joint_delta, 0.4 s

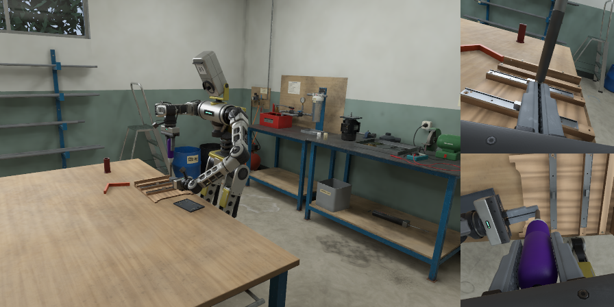R joints 91 -5 -84 74 -91 96 68, 424 98 278, 1 0 -100, 18 -98 0, 34. L joints 41 48 -83 77 -1 52 -134, 421 106 98, 17 -98 -6, -99 -17 0, 2. Torso joints 452. Base. Camera 1187 1719 708, -57 -78 -25, -81 58 3

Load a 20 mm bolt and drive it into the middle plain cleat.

R495500496503496495502490 L500500500501500500500498 B500500500
